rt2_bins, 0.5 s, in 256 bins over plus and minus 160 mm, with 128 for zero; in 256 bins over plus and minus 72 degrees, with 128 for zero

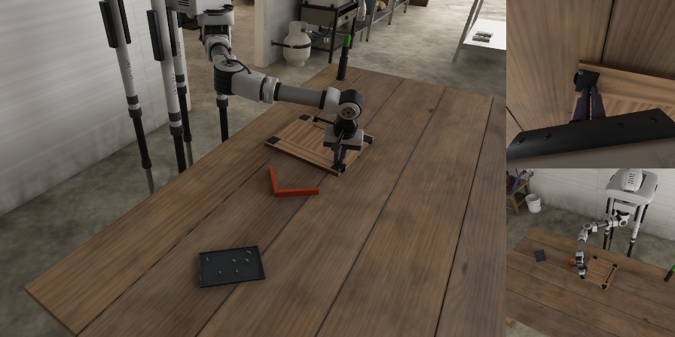R 830 -132 31, -7 20 -98, -93 -36 -1, 5. Base. Camera 1105 -1034 672, -45 66 -60, 83 56 0

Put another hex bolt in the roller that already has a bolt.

0 131 128 128 128 128 168 244 128 128 128
